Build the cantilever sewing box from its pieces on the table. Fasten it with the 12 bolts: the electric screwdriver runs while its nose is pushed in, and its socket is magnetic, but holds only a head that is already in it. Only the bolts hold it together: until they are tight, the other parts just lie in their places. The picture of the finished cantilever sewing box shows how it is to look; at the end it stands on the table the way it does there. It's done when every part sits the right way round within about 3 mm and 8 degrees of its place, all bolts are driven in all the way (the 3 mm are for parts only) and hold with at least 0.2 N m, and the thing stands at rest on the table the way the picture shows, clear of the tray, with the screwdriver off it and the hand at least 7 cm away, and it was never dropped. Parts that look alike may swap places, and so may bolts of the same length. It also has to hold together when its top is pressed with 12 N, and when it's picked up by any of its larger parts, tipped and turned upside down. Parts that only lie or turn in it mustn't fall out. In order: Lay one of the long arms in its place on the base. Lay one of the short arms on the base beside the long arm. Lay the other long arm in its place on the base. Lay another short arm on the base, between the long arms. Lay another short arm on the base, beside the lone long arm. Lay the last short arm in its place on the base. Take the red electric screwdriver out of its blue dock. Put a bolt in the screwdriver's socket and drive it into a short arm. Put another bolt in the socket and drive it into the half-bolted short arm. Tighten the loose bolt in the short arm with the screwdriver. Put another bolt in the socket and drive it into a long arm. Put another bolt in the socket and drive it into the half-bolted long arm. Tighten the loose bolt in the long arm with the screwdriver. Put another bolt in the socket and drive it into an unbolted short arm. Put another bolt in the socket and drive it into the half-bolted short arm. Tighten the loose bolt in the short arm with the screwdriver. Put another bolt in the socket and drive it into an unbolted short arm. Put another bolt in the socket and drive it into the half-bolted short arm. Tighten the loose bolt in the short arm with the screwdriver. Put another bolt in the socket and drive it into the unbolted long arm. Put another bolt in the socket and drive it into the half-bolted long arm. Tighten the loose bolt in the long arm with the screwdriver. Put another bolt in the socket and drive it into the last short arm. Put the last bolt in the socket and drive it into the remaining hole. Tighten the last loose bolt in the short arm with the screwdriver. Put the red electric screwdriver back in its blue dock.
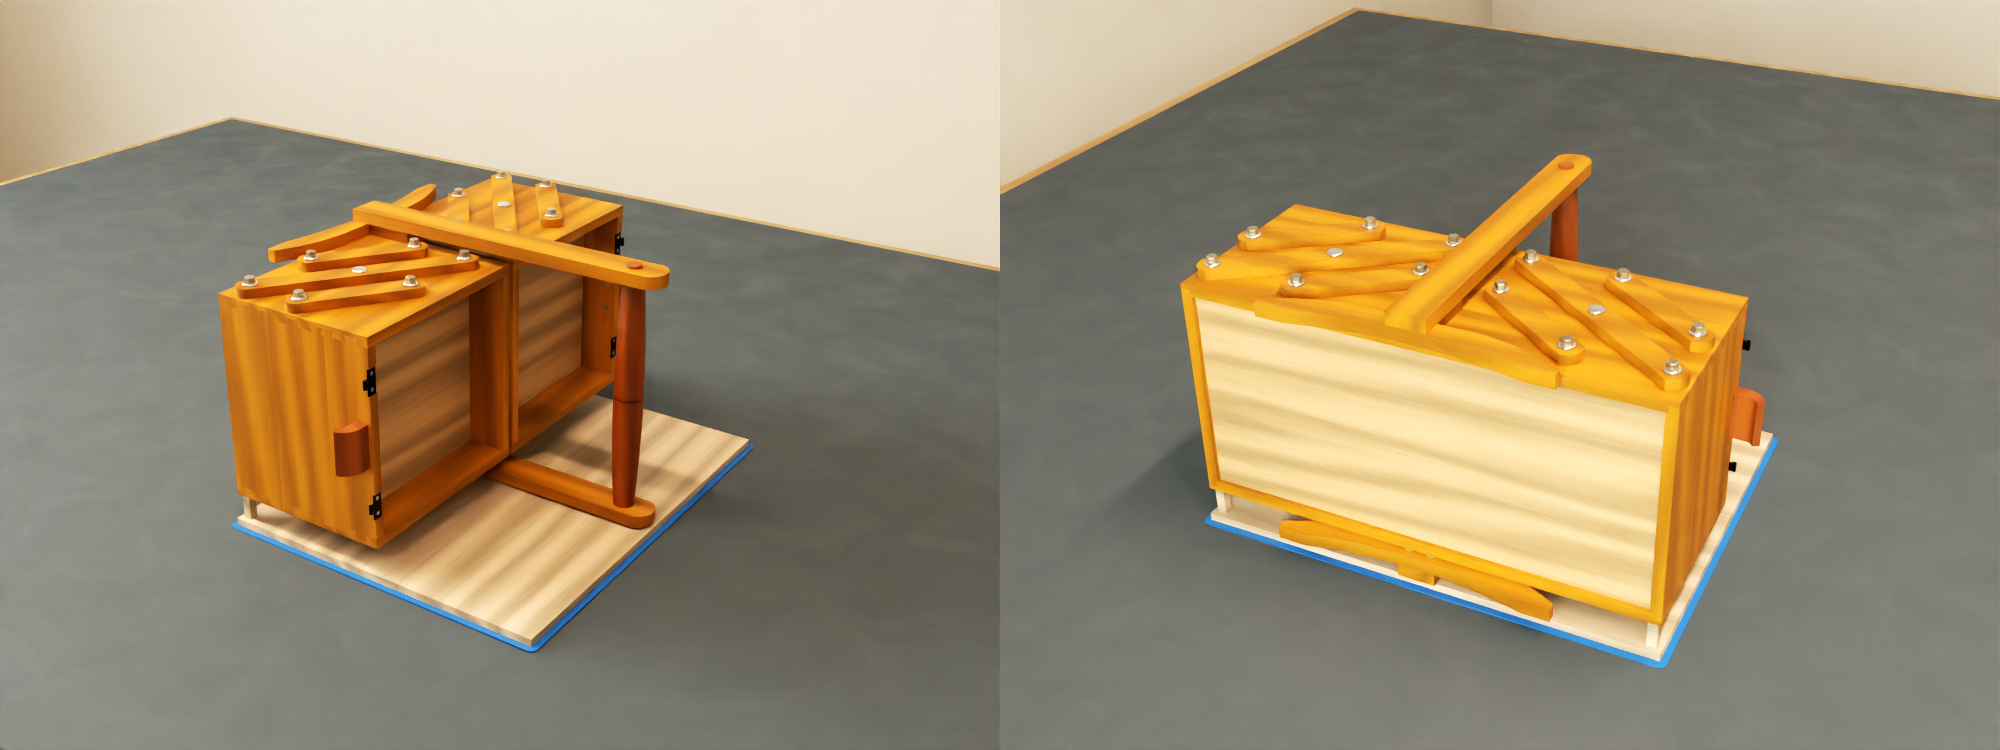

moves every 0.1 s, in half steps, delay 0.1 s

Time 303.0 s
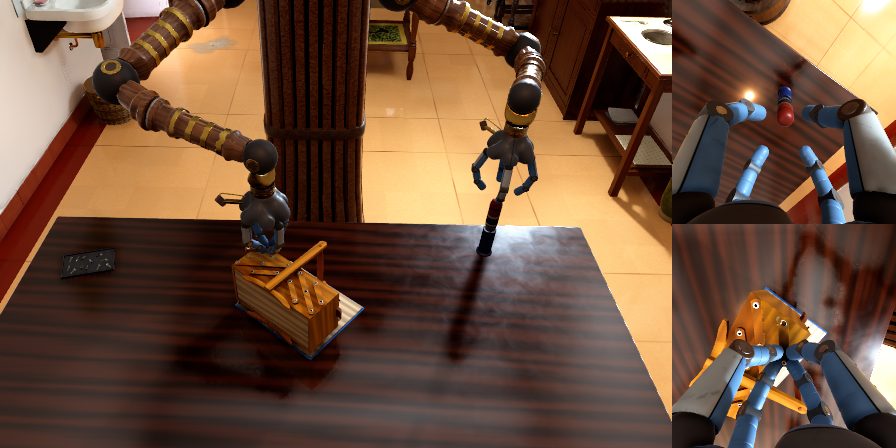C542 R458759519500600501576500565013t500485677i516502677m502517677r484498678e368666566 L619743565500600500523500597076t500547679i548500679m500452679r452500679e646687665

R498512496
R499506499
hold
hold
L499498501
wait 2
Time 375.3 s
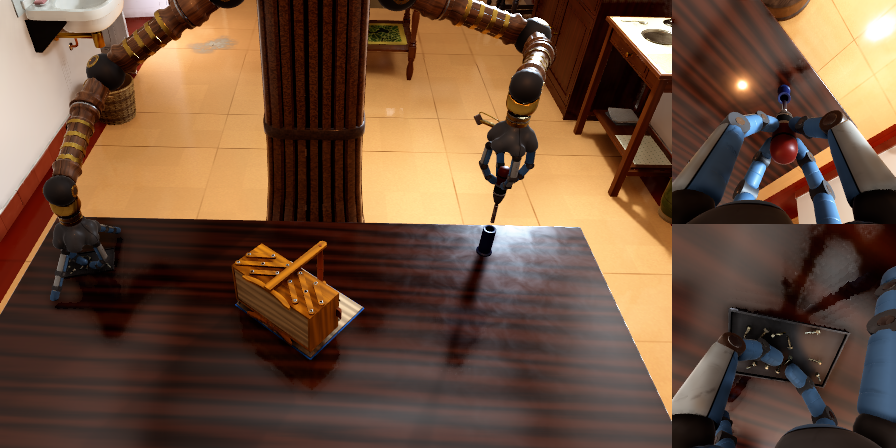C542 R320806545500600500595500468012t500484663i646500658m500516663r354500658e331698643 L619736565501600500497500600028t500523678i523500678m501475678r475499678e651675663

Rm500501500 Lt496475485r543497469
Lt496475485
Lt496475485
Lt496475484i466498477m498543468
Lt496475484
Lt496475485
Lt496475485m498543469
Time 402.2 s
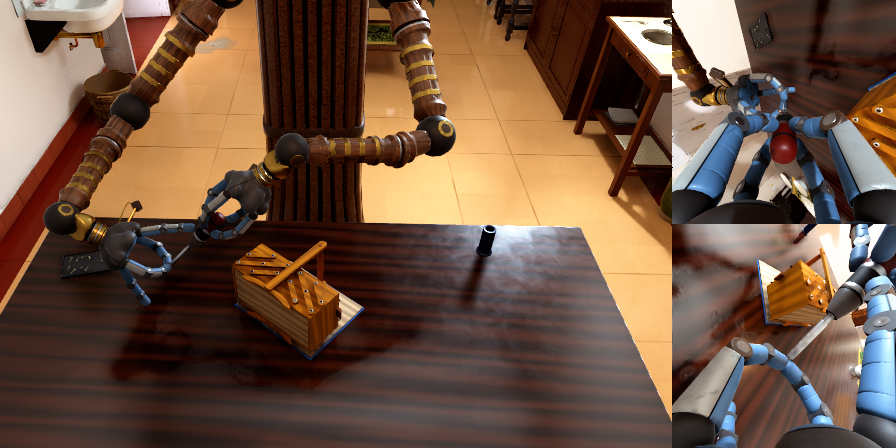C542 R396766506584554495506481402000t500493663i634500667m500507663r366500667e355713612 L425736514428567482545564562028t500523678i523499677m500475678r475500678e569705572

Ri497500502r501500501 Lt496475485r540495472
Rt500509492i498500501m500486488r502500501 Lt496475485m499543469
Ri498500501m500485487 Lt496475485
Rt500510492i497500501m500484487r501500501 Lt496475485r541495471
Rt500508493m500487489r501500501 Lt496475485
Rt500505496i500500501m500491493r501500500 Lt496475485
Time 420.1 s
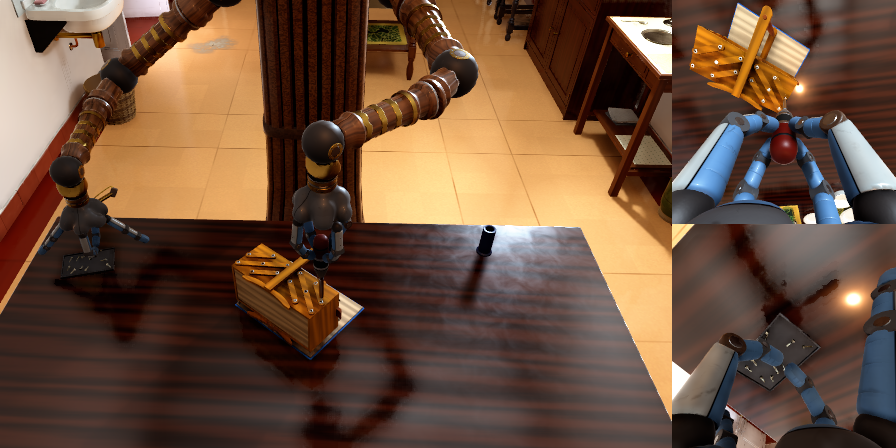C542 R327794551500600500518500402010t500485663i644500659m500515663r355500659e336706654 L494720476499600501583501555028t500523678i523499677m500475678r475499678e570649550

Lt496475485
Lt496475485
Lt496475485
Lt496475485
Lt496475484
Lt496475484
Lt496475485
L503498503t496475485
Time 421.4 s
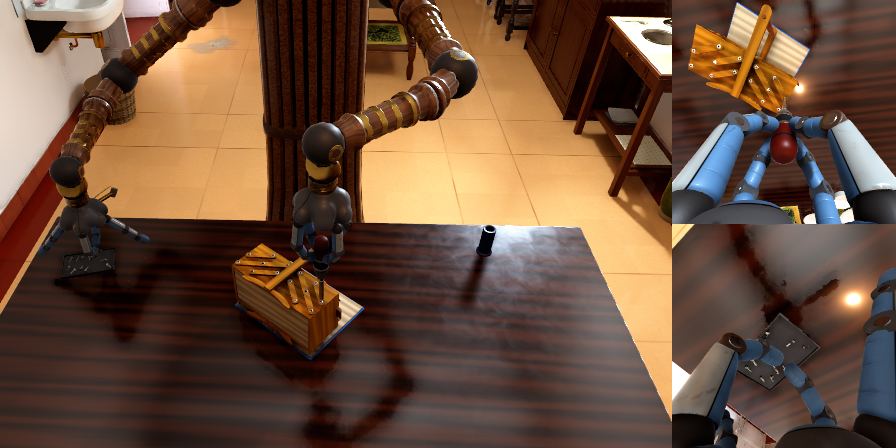C542 R327794551500600500518500402010t500485663i644500659m500515663r355500659e336706654 L494721476499600501583501555028t500523678i523499677m501475678r475499678e569650550

L503498503t496475484
L503500503t496475484
Lt496475484
L503500503t496475484
L503500503t496475484
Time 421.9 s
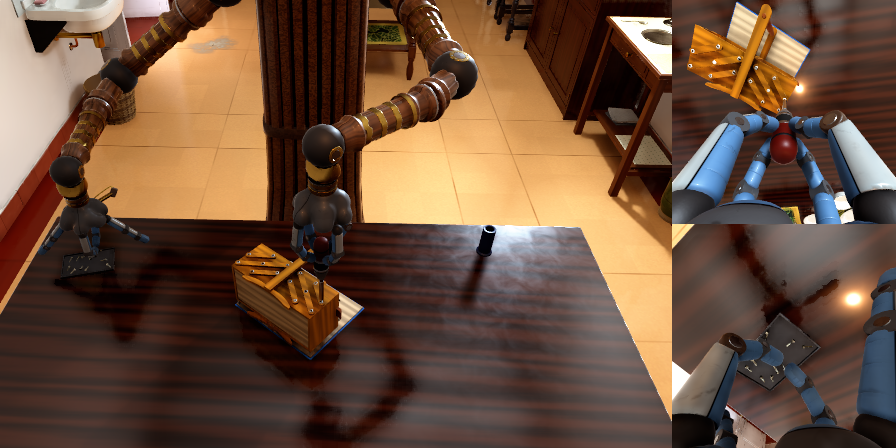C542 R327794551500600500518500402010t500485663i644500659m500515663r355500659e336706654 L494722477499600501583501555028t500523678i523499677m501475678r475499678e569650550

L503502503t496475484
Lt496475484
L502500504t496475484
Lt496475484
Lt496475485m498543469r541496471
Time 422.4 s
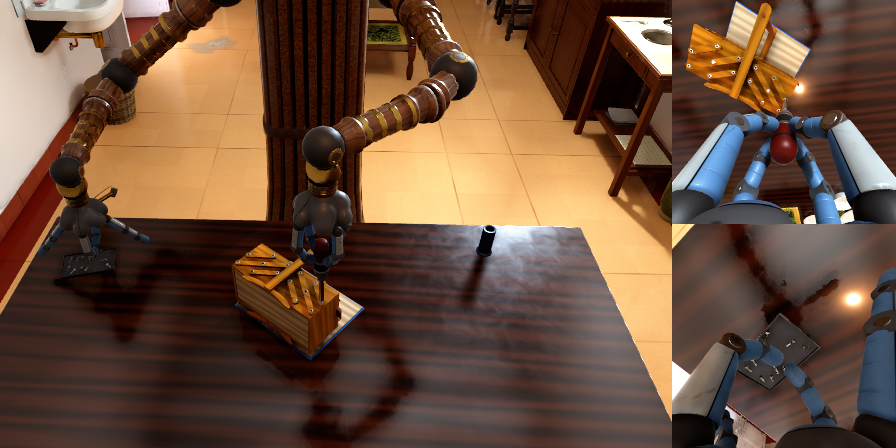C542 R327794551500600500518500402010t500485663i644500659m500515663r355500659e336706654 L494723477499600501583501555028t500523678i523499677m501475678r475499678e570651550

R501498501 Lt496475485
Lt496475485
Lt496475485
Lt496475485
Lt496475484r542496470
Lt496475484
Lt496475485i466499477r541496471
Lt496475485
Lt496475485
Lt496475485
Lt496475485
Lt496475485
Lt496475485
Lt496475485
Lt496475485
Lt496475485
Lt496475485
Lt496475485
Lt496475485
Lt496475485
Lt496475485
Lt496475485
Lt496475485
Lt496475485
Lt496475485
Lt496475485i466500477
Lt496475485
Lt496475485
L501492501t496475484m498543468
L501490501t496475484
Lt496475485r542496470
L502494504t496475485
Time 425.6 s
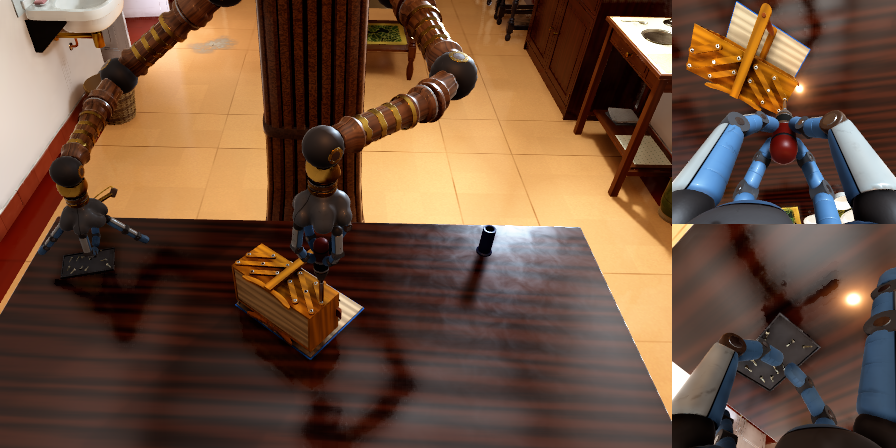C542 R327794551500600500518500402010t500485663i644500659m500515663r355500659e336706654 L494722476499600501583501555028t500523678i523499677m501475678r475499678e569651550

Lt496475484
Lt496475484
Lt496475484
Lt496475485r541496471
Lt496475485
Lt496475484r542496470
Lt496475485
Lt496475484
Lt496475484
Lt496475484
L503496503t496475485r541496471
Lt496475485
Lt496475484r542496470
Lt496475484
Lt496475484
Lt496475485r541496471
Lt496475485
Lt496475484r542496470
Lt496475485
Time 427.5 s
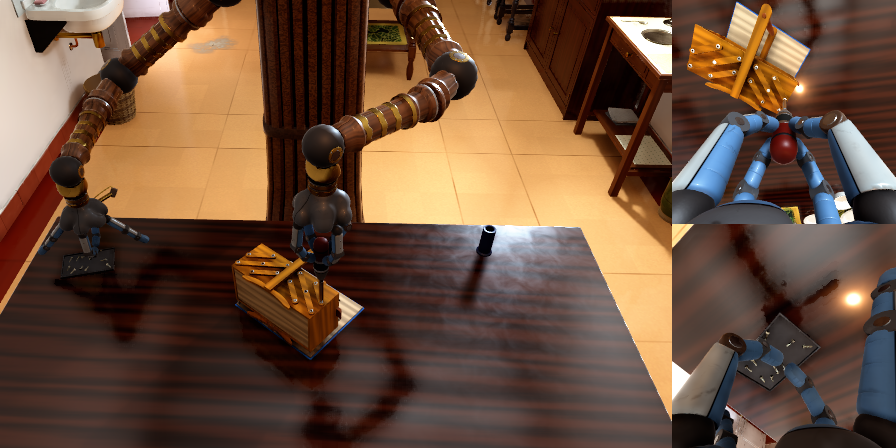C542 R327794551500600500518500402010t500485663i644500659m500515663r355500659e336706654 L494722477499600501583501555028t500523678i523499677m501475678r475499678e569650550

Lt496475484
Lt496475484
Lt496475484
Lt496475485r541496471
Lt496475485
Lt496475484r542496470
Lt496475485
Lt496475484
Lt496475484
Lt496475485r541496471
Lt496475485
Lt496475484r542496470
Lt496475484
Lt496475484
Lt496475485r541496471
Lt496475485
Lt496475484r542496470
Lt496475485
Lt496475485
Lt496475484
Lt496475484
Lt496475485r541496471
Lt496475485
Lt496475484r542496470
L503498503t496475484
L502502504t496475485
L502504504t496475485r541496471
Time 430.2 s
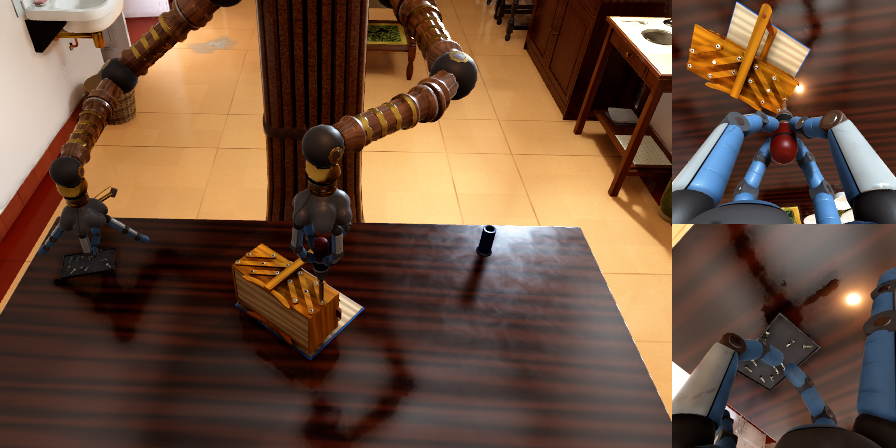C542 R327794551500600500518500402010t500485663i644500659m500515663r355500659e336706654 L494723477499600501583501555028t500523678i523499677m501475678r475499678e569651550

Lt496475485
Lt496475484
Lt496475484r542496470
Lt496475484
Lt496475485r541496471
Lt496475485
Lt496475485
Lt496475484
Lt496475484r542496470
Lt496475484
Lt496475485r541496471
Lt496475485
Lt496475485
Lt496475484
Lt496475484
Lt496475484
Lt496475484
Lt496475484
Lt496475484
Lt496475485
Lt496475485
Lt496475484
Lt496475484
Lt496475484
Lt496475485
Lt496475485
Lt496475484
Lt496475484r542497470
L503498503t496475484
L503494503t496475485r541496471
L504490501t496475484
Lt496475485
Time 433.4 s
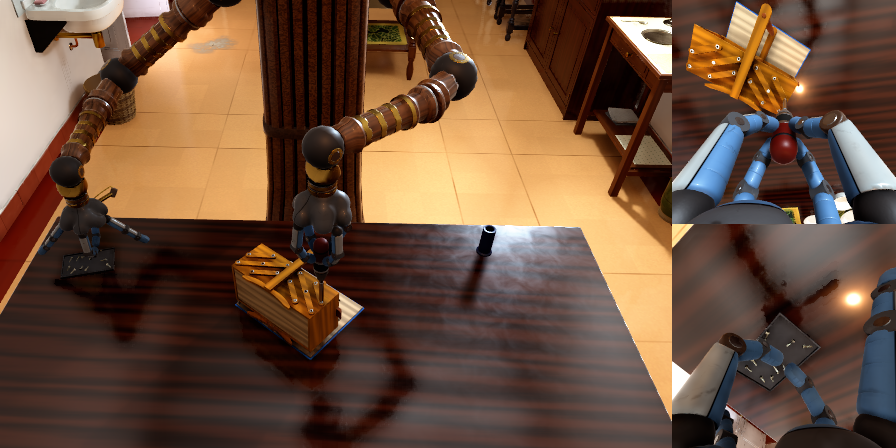C542 R327794551500600500518500402010t500485663i644500659m500515663r355500659e336706654 L494723477499600501583501555028t500523678i523499677m500475678r475499678e569651550

Lt496475484r542497470
Lt496475484
L502496504t496475485
Lt496475485r541496471
Lt496475485
Lt496475484
Lt496475484r542497470
Lt496475484
Lt496475485
Lt496475485r541496471
Lt496475485
Lt496475484r542497470
Lt496475484
Lt496475484
Lt496475485r541496471
Lt496475485
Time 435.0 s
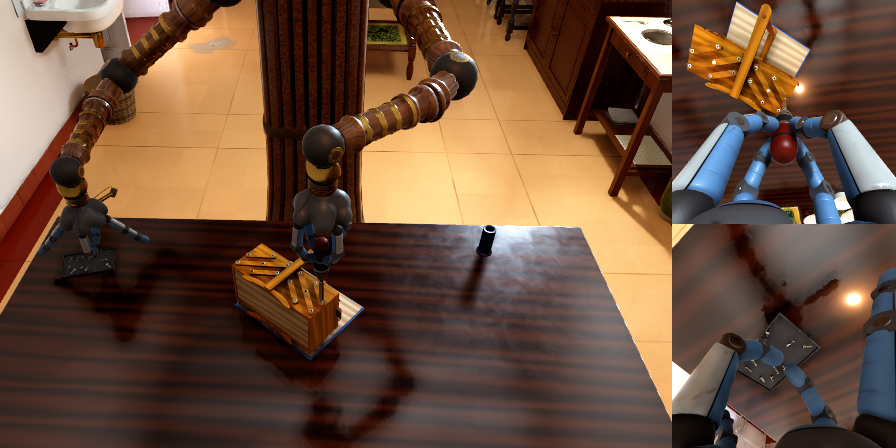C542 R327794551500600500518500402010t500485663i644500659m500515663r355500659e336706654 L494722477499600501583501555028t500523678i523499677m500475678r475499678e570651550

Lt496475484r542497470
Lt496475484
Lt496475484
Lt496475485r541496471
Lt496475485
Lt496475484
Lt496475484r542497470
Lt496475484
Lt496475484
Lt496475484r541497471
Lt496475484
L503498503t496475484
L503502503t496475484m499544467
L503504503t496475484
Lt496475484m498543468r542497470
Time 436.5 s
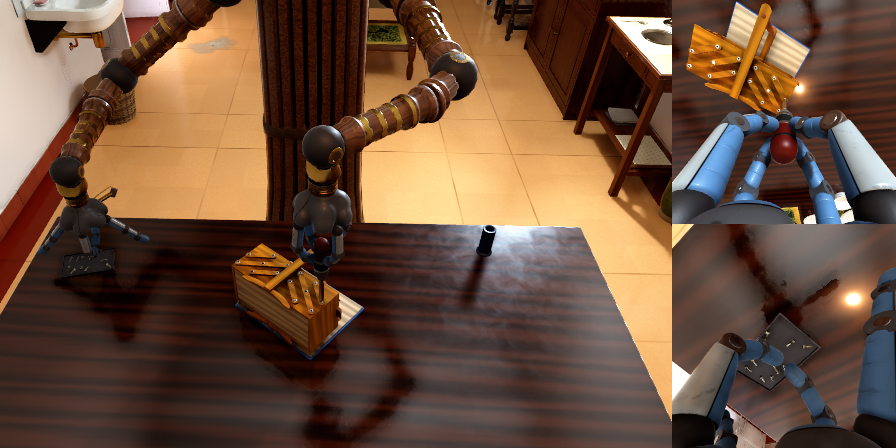C542 R327794551500600500518500402010t500485663i644500659m500515663r355500659e336706654 L494723477499600501583501555028t500523678i523499677m500476678r475500678e570651550

Lt496475484
Lt496475484r541497471
Lt496475484
Lt496475484
Lt496475484
Lt496475484
Lt496475484
Lt496475484m499543468
Lt496475484
Lt496475484
Lt496475484r542497470
Lt496475484
Lt496475484
Lt496475484r541497471
Lt496475484
Lt496475484
Lt496475484r542497470
Lt496475484
Lt496475484
Lt496475484r541497471
Lt496475484
Lt496475484
Lt496475484r542497470
Lt496475484
Lt496475484
Lt496475484r541497471
Lt496475484
Lt496475484
L502500504t496475484r542497470
L502502504t496475484
Lt496475484r541497471
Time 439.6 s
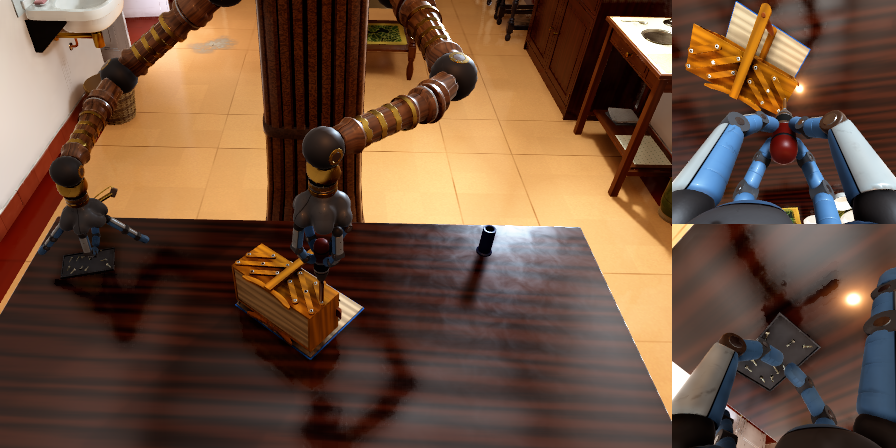C542 R327794551500600500518500402010t500485663i644500659m500515663r355500659e336706654 L494723477499600501583501555028t500523678i523499677m501476678r475499678e570651550

Lt496475484
Lt496475484
L503502503t496475484
Lt496475484
L503502503t496475484
Lt496475484
L503504503t496475484
Lt496475484
Lt496475484m498543469
Lt496475484
Lt496475484
Lt496475484
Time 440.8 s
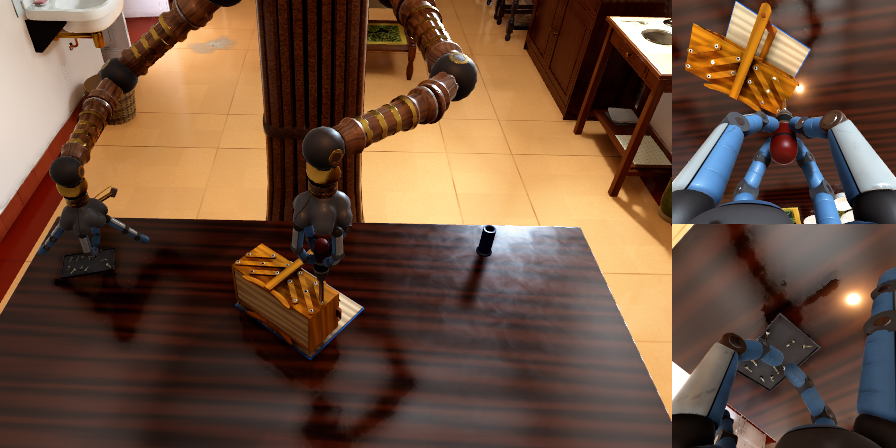C542 R327794551500600500518500402010t500485663i644500659m500515663r355500659e336706654 L494724477499600500583501555028t500523678i523499677m500475678r475499678e570652550

Lt496475484
Lt496475484
Lt496475484
L503504503t496475484
Lt496475484
Lt496475484
Lt496475484
Lt496475484
Lt496475484
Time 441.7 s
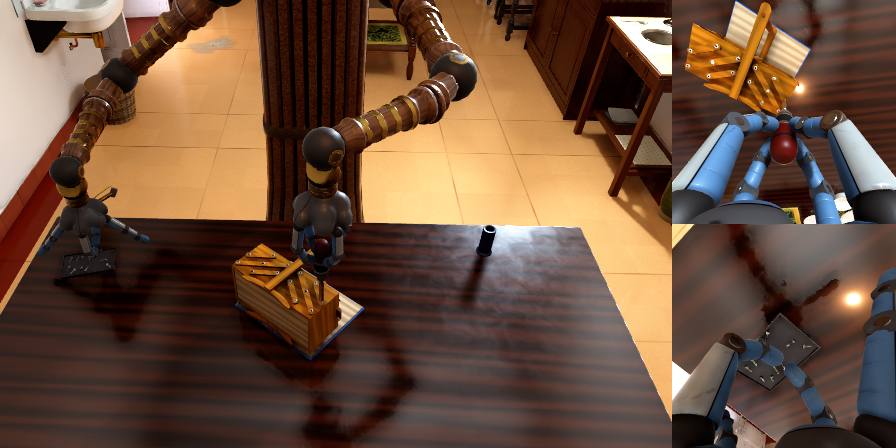C542 R327794551500600500518500402010t500485663i644500659m500515663r355500659e336706654 L494724477499600500583501555028t500523678i523499677m500475678r475500678e570652550

L503504503t496475484
Lt496475484
Lt496475485
L502504504t496475484
Lt496475484
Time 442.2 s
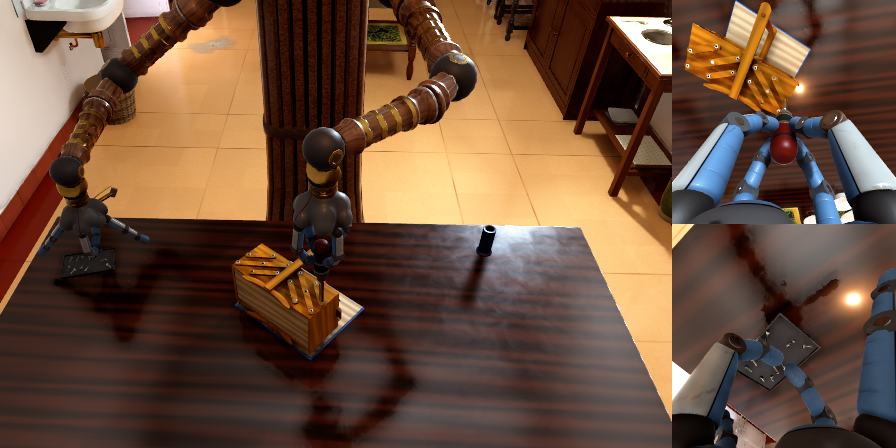C542 R327794551500600500518500402010t500485663i644500659m500515663r355500659e336706654 L494724477499600500583501555028t500523678i523499677m500475678r475500678e570652550

Lt496475485
L503504503t496475485
Lt496475484
Lt496475484
L503504503t496475484
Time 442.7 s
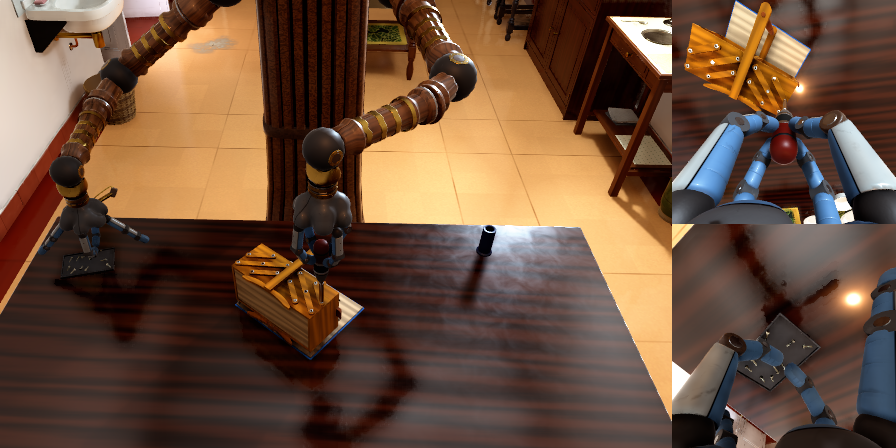C542 R327794551500600500518500402010t500485663i644500659m500515663r355500659e336706654 L494724477499600500583501555028t500523678i523499677m500475678r475500678e569652550

Lt496475484
Lt496475485
Lt496475484m499543468
Lt496475484
Lt496475484r541496471
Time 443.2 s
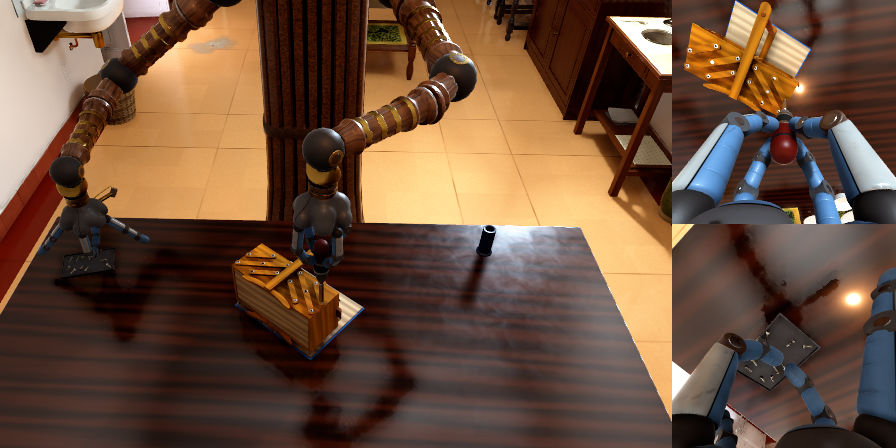C542 R327794551500600500518500402010t500485663i644500659m500515663r355500659e336706654 L494724477499600500583501555028t500523678i523499677m500475678r475500678e569652550

Lt496475484
Lt496475484
Lt496475485
Lt496475485
Lt496475485
Lt496475484
Lt496475484
Lt496475484
Lt496475485r541497471
Lt496475485
Lt496475484
Lt496475484
Lt496475484
Lt496475484
Lt496475484
Lt496475485
Lt496475485
Lt496475484
Lt496475484
Lt496475484
Lt496475484
Lt496475484
Lt496475485
Lt496475485
Lt496475484
Lt496475484
L503500503t496475484
L503494503t496475484e490492496
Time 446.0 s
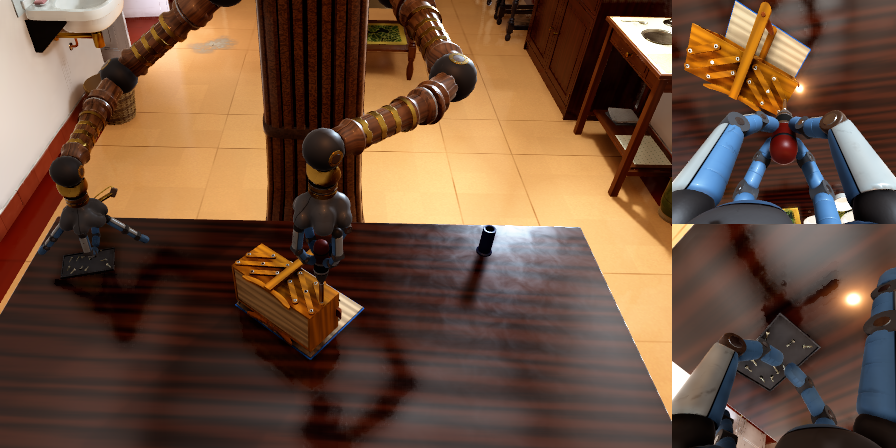C542 R327794551500600500518500402010t500485663i644500659m500515663r355500659e336706654 L494724477499600501583501555028t500523678i523499677m501475678r475499678e569652550

L503490503t496475484
L503488503t496475484r542497470
L502484504t496475484
L502482504t496475484
L502488504t496475484r541497471
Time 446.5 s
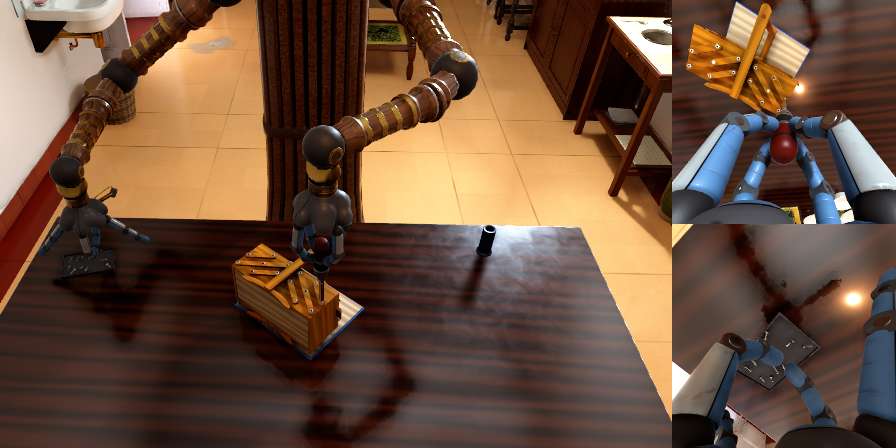C542 R327794551500600500518500402010t500485663i644500659m500515663r355500659e336706654 L494722477499600501583501555028t500523678i523499677m501475678r475499678e570650550

Lt496475484
R501498501 Lt496475484r542497470
Lt496475484
Lt496475484
Lt496475484r541497471
Lt496475484
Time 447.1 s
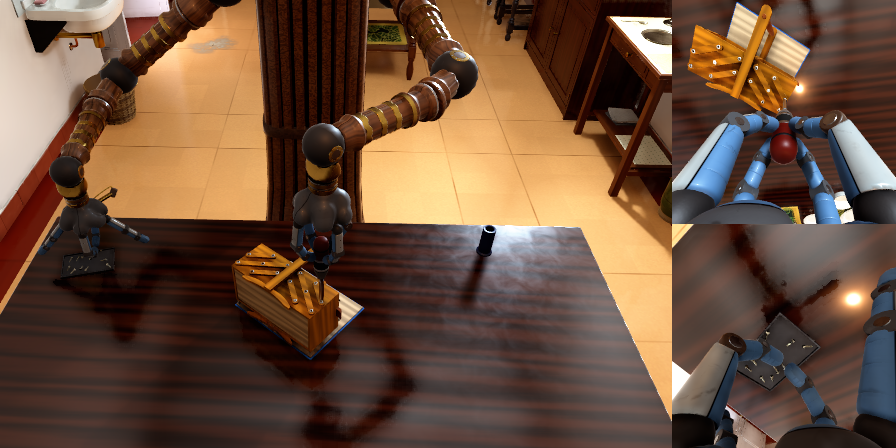C542 R327794551500600500518500402010t500485663i644500659m500515663r355500659e336706654 L494722477499600501583501555028t500523678i523499677m501475678r475499678e570650550

Lt496475484r542497470
Lt496475484
Lt496475484
Lt496475484r541497471
Lt496475484
Lt496475484r542497470
Lt496475484
Lt496475484
Lt496475484r541497471
Lt496475484
Lt496475484r542497470
Lt496475484
Lt496475484
Lt496475484r541497471
Lt496475484
Lt496475484r542497470
Lt496475484
Lt496475484
Lt496475484r541497471
Lt496475484
Lt496475484r542497470
Lt496475484
Lt496475484
Lt496475484r541497471
Lt496475484
Lt496475484r542497470
Lt496475484
Lt496475484
Lt496475484r541497471
Lt496475484
Lt496475484r542498470
Lt496475484
Lt496475484
Lt496475484m498544467r541497471
Lt496475484
Lt496475484m498543468
Lt496475484
Lt496475484
Lt496475484
Lt496475484
Lt496475484
Lt496475484
Lt496475484
Lt496475484
Lt496475484
Lt496475484
Lt496475484
Lt496475484
Lt496475484
Lt496475484
Lt496475484
Lt496475484
Lt496475484
Lt496475484
Lt496475484
Lt496475484
Lt496475484
Lt496475484
Lt496475484m499543467
Lt496475484
Lt496475484r542497470
Lt496474484m499543468
Lt496474484
Lt496474484
Lt496475484
Lt496474484
Lt496474484
Lt496474484
Lt496474484
Lt496474484
Lt496474484
Lt496474484
Lt496474484
Lt496474484
Lt496474484
Lt496474484
Lt496474484
Lt496474484
Lt496474484
Lt496474483i465500476
Lt496474483r541498470
Lt496474484
Lt496474484
Lt496474484
Lt496474484
Lt496474484
Lt496474484
Lt496474484
Lt496474484
Lt496474484
Lt496474484
Lt496474484
Lt496474484
Lt496474484
Lt496474484
Lt496474484
R504504501 Lt496474484
R506518500 Lt496474484
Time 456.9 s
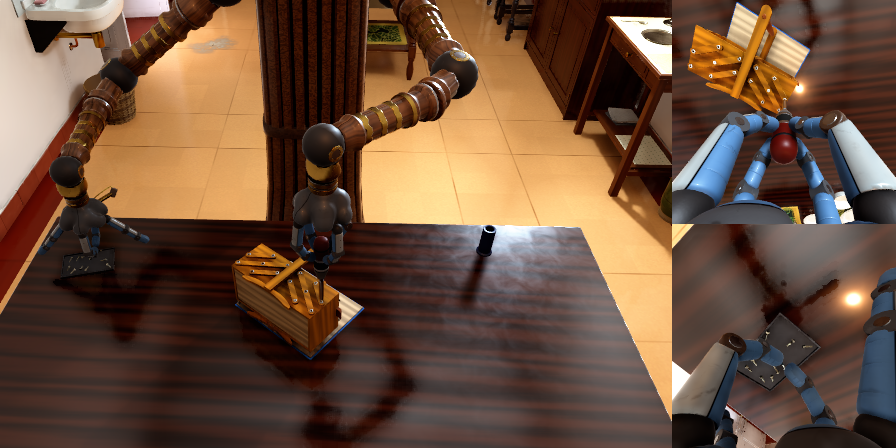C542 R327794551500600500518500402010t500485663i644500659m500515663r355500659e336706654 L494722477499600501583501555028t500523678i523499677m501476678r475500678e570650550

R508530500499498501500 Lt496474483
R508534500 Lt496474483
R506532500 Lt496474484
R506528500 Lt496474484
R504522501 Lt496474483
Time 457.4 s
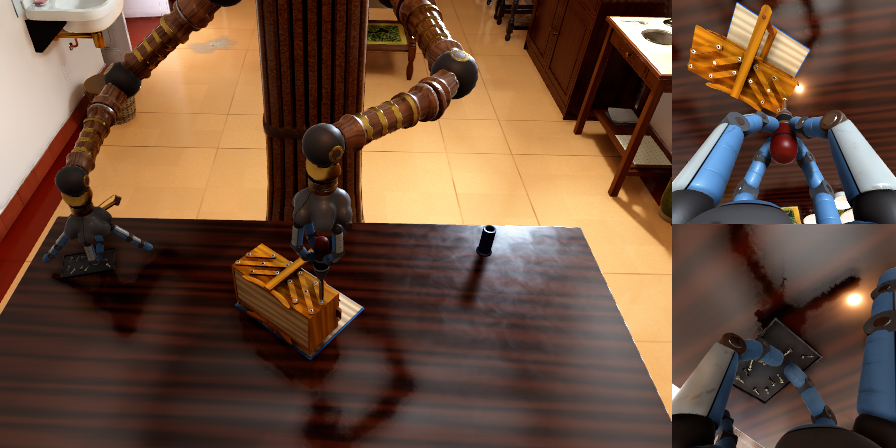C542 R328802550500600500519500402010t500485663i644500659m500515663r355500659e339709653 L494722477499600501583501555028t500523678i523499677m501476678r475500678e570650550

R503514503 Lt496474483
R503506503 Lt496474484
Lt496474484
Lt496474483
Lt496474483
Lt496474483
Lt496474484
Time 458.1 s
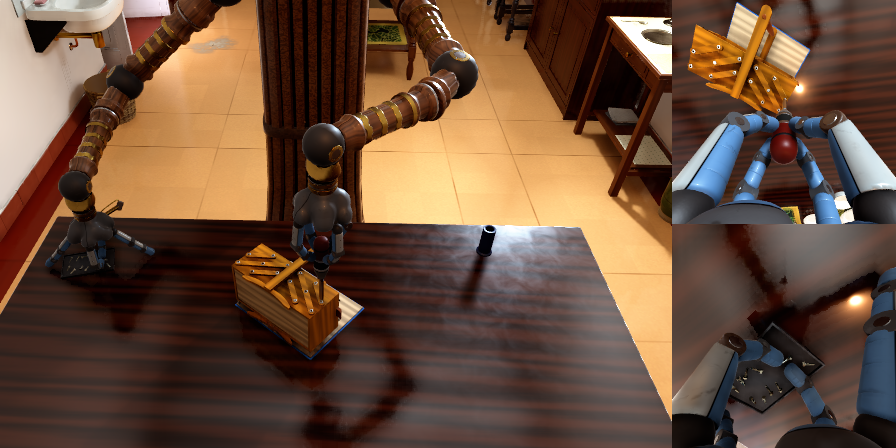C542 R328806550500600500519500402009t500485663i644500659m500514663r355500659e340711652 L494722477499600501583501555028t500523678i523499677m501476678r475500678e570650550

Rm500501501 Lt496474483
Lt496474483
Lt496474483
Rt500501501i502500498m500499501r499500499 Lt496474483
Rt500505500m500496500 Lt496474483
Rm500495500 Lt496474483
Rt500505500m500495500 Lt496474483
Rt500504501m500496501 Lt496474483
Rt500500501i502500498m500499500 Lt496474483
Rt500501499i499500500m500497498r501500501 Lt496474483
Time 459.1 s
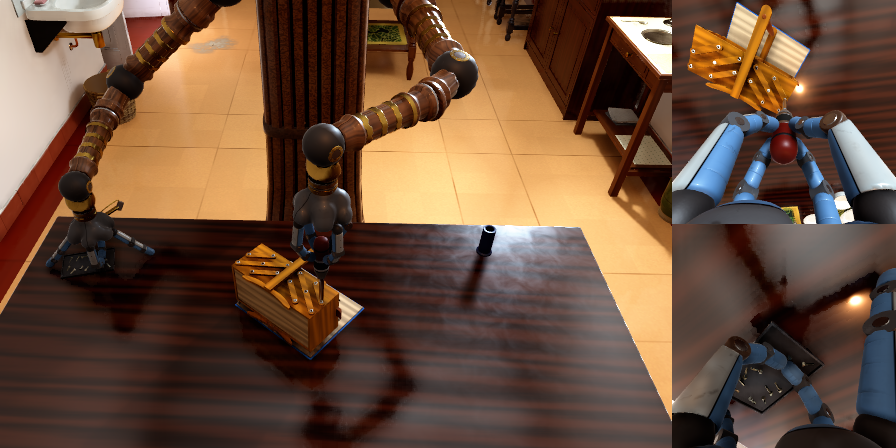C542 R329806550500600500519500402000t500492663i644500660m500509663r356500659e340711652 L494722477499600501583501555028t500523678i523499677m501476678r475500678e570650550

Rt500501499i498500502r503500502 Lt496474483
Ri498500502r504500503 Lt496474483
Ri499500500r503500503e525528493 Lt496474483
Ri499500501m500497499r507500505 Lt496474483
R503498503i498500501 Lt496474483
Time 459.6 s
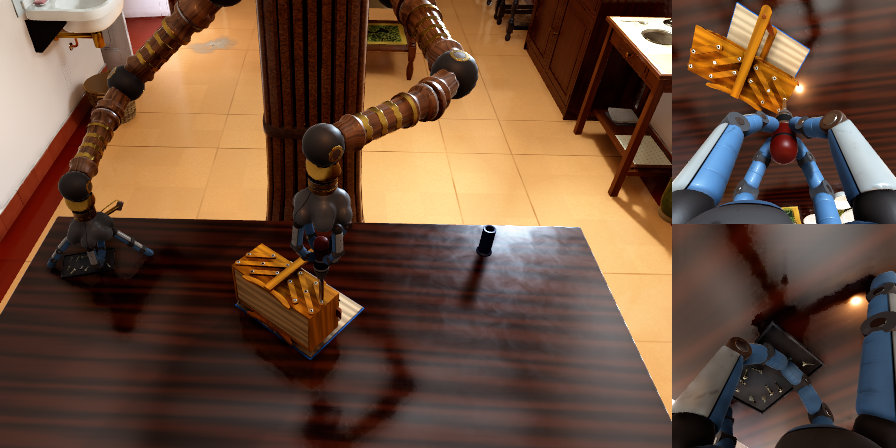C542 R328806550500600500519500402000t500492662i639500664m500508662r360500663e343713652 L494722477499600501583501555028t500523678i523499677m501476678r475500678e570650550

R500498503501500501500i496500503r504500503 Lt496474483
Ri499500501r504500502 Lt496474483
Lt496474483
R503500503r503500502 Lt496474483
Lt496474483
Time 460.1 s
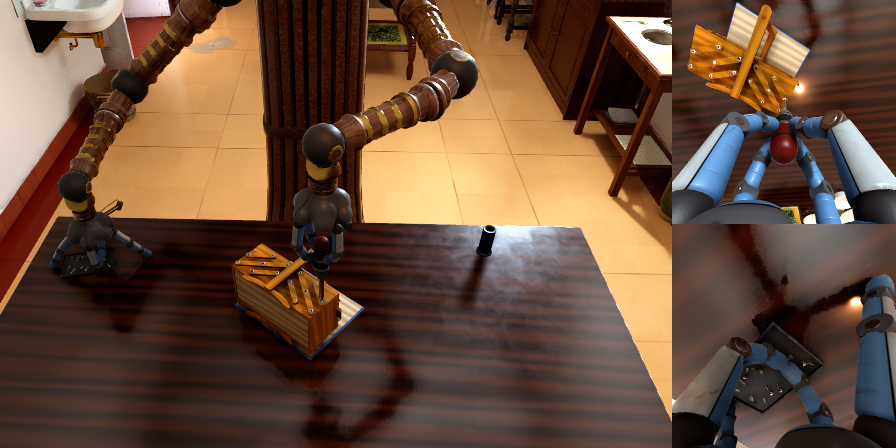C542 R328806550500600500519500402000t500492663i636500666m500507663r366500667e343714652 L494722477499600501583501555028t500523678i523499677m501476678r475500678e570650550

Lt496474483
Lt496474483
Lt496474483
Lt496474483
Lt496474483
Lt496474483
Lt496474483
Lt496474483
Lt496474483
Lt496474483
Lt496474483
Lt496474483
Lt496474483
Lt496474483
Lt496474483
Lt496474483
Lt496474483
Lt496474483
Lt496474483
Lt496474483
Lt496474483
Lt496474483
Lt496474483
Lt496474483
Lt496474483
Lt496474483
Lt496474483
Lt496474483
R503494503t500505496m500493495r501500501 L500490503t496474483
R503480503t500511491m500484487r502500502 L495478509499498501500t496474483
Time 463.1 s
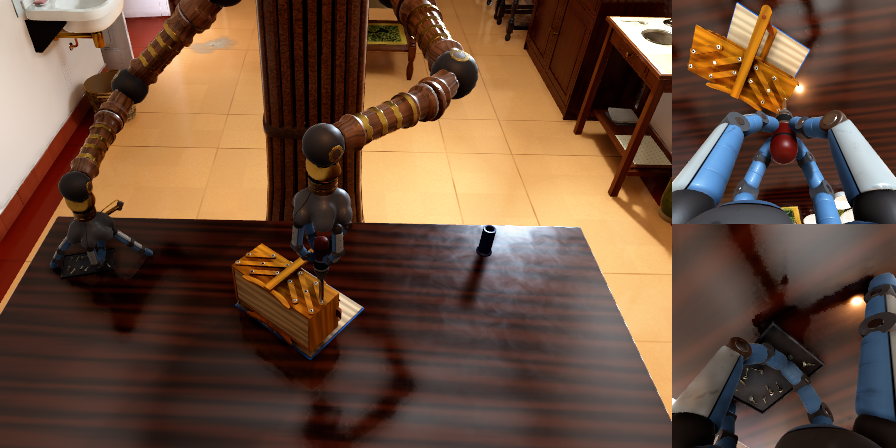C542 R328806550499600500519500402000t500492663i638500665m500507663r367500667e343714652 L494722477499600501583501555028t500523678i523499677m501476678r475500678e570650550

R508466497500500497500t500517485i497500502m500476477r506500504 L482470519497498506500t496474483
R521456486500500492500t500517484i495500504m500475476 L463474531498498511500t496474483
R539454476498500485500t500515487i495500503m500478480 L445480545496496519500t496474483e513512504
R556454460498500479500t500512489i496500503m500481483r504500502e498494460 L434484554494494527500t496474483
R569454452499500472500t500510491m500485487 L427486558493494531500t496474483
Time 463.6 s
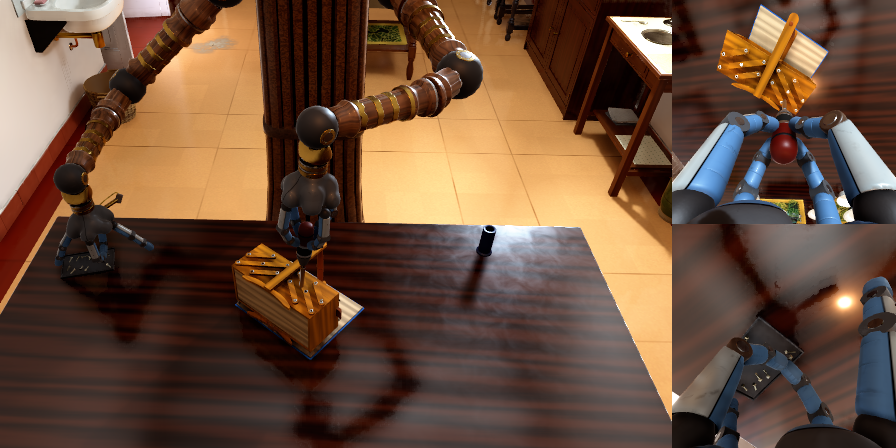C542 R335796546508600499518498402000t500493662i632500669m500507662r372500671e342714651 L483716484488599497581511557028t500523678i523499677m501476678r475500678e573650551

R573454450499502466500t500507494m500488491r501500500 L423494560494492536500t496474483
R574456449497502462500t500505496i504500497m500492494r497500498 L423510560494492538500t496474484r541498471
R573454448496500461500t500503498i506500495m500496497r493500496 L427524558493492540500t496474483e524582527
R573456448496500461500i507500494r492500495 L427532558493492540500t496474483
R574456449497500459500i504500497r492500495e512494440 L427534558494494538500t496474483
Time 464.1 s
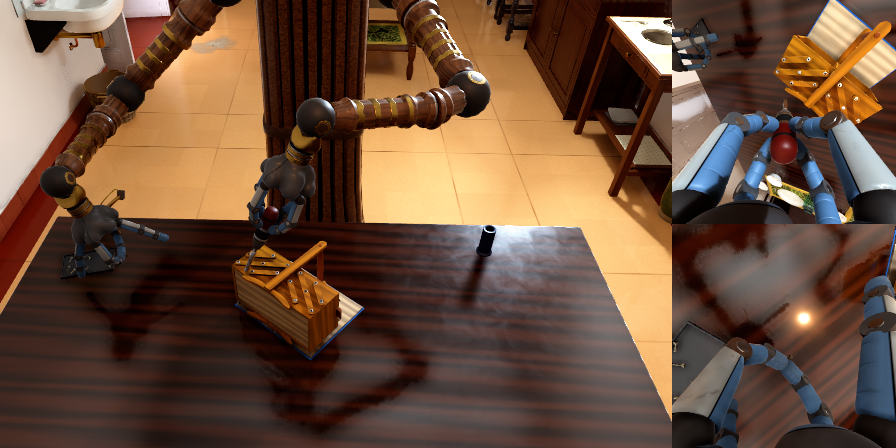C542 R356784531540592498516491402000t500493663i635500666m500507663r370500670e344713638 L460719499457590489568540561028t500523678i523499677m500476678r475500678e581666556

R576456448497500459500i500500499r494500496 L428534554496494537500t496474483
R573456448497502459500i499500501r496500497 L434532551496494534500t496474483e499588540
R574458449497502462500 L440530548497496530500t496474483
R572458452497502465500i501500499 L446526543497498524500t496474484
R568460454496500469500r499500499 L455520534496498519500t496474484
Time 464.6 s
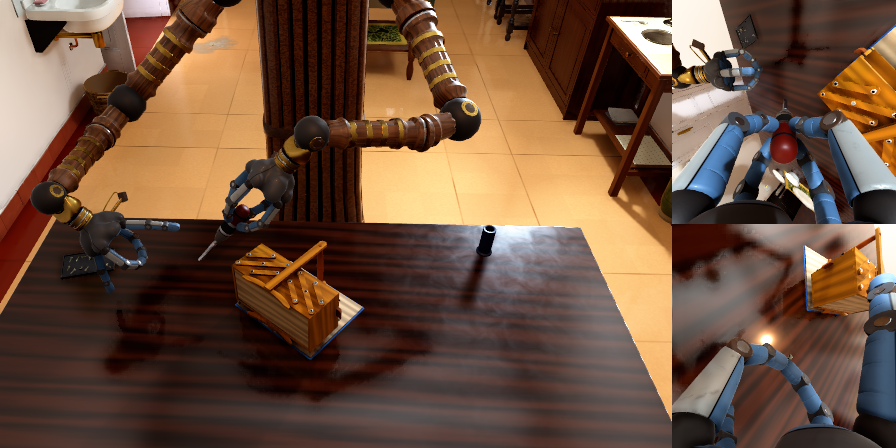C542 R377771517571571496510484402000t500493663i638500665m500507663r363500665e349712623 L441728512434573483550560563028t500523678i523499677m500476678r475500678e582689566

R559466459496500475500 L461514524498498514500t496474484
R554474468498502482500e518494462 L468508514t496474483e480518504
R549488477499502486500 L478502507499500504500t496474483r542497470
R542498487498500490500m500495497 L489498503t496474483m499544467
R534506496 L497498503t496474484m499543468r541497471
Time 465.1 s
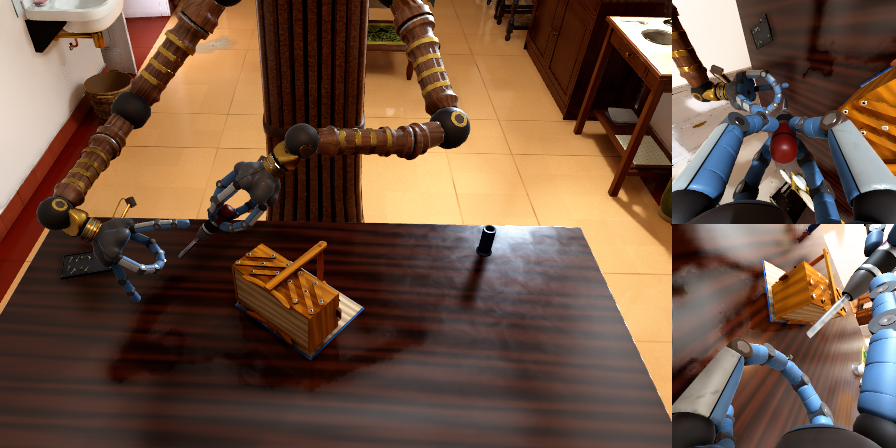C542 R392765507583556496507482402000t500494663i638500664m500507663r362500664e355712613 L431731516428567481544565562028t500523678i523499677m500476678r476500678e577698570

R521506501 Lt496474484
R511504502499502499500 Lt496474484
Lt496474484
Lt496474483
Lt496474483
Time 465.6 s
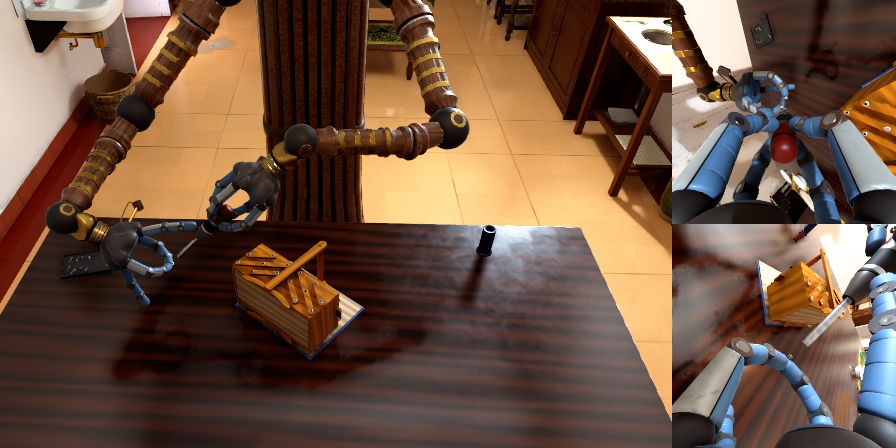C542 R396766506584554495506481402000t500493663i638500664m500506663r362500664e358714612 L431731516428567481544565562028t500523678i523499677m500476678r475500678e577698570

Lt496474484
Lt496474484
Lt496474484
Lt496474483
Lt496474483
L503496503t496474484
Lt496474484
Lt496474484
Lt496474483
Lt496474483
Lt496474483
Lt496474484
Lt496474484
Lt496474484
Lt496474483
Lt496474483
Lt496474483
Lt496474484
Lt496474484
Lt496474483
Lt496474483
Lt496474483
Lt496474484
